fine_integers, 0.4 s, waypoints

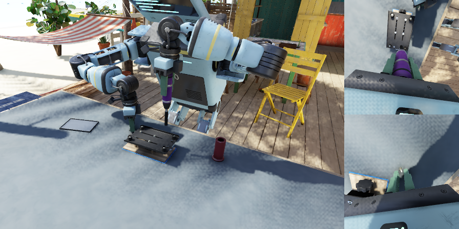R 402 -87 17, -2 4 -100, -85 -53 0, 14. L 456 117 266, 0 -5 -100, -100 1 0, 33. Base. Camera 1107 476 566, -78 -40 -47, -47 88 4
40224,-8694,1747,-27233,15099,676,1379,45613,11699,26599,21836,-22081,513,3281,0,0,0

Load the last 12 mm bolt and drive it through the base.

40146,-8682,1354,-27235,15092,672,1379,45585,11668,26694,21834,-22079,518,30,2,-17,-4
